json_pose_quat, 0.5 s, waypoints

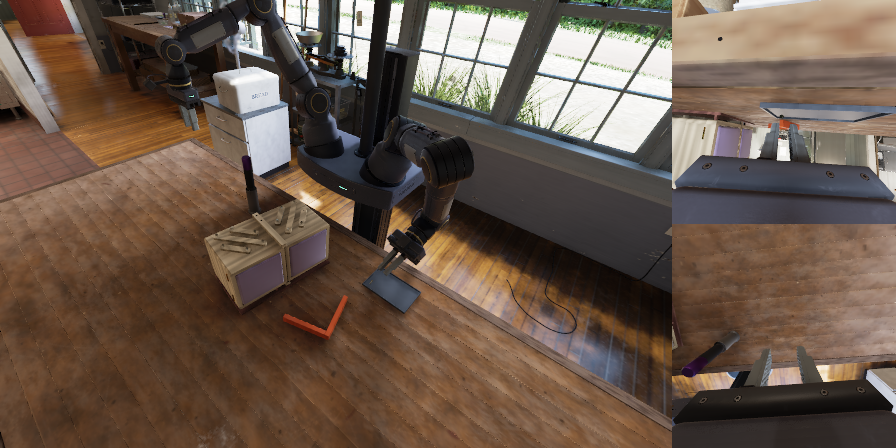R 453 -399 292, 0 0 -100, 0 -100 0, 36. L 330 353 36, 85 -17 -50, 20 98 0, 13. Base. Camera 900 605 725, -59 -47 -65, -65 76 5
{"right": {"position": [0.453, -0.399, 0.292], "rotation": [0.002, -1.000, -0.001, 0.001], "gripper": 0.036}, "left": {"position": [0.330, 0.353, 0.036], "rotation": [0.498, 0.089, 0.861, -0.050], "gripper": 0.013}, "base": [0.000, 0.000, 0.000]}

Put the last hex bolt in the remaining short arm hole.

{"right": {"position": [0.453, -0.399, 0.291]}, "left": {"position": [0.361, 0.343, 0.028], "rotation": [0.498, 0.090, 0.861, -0.049]}}
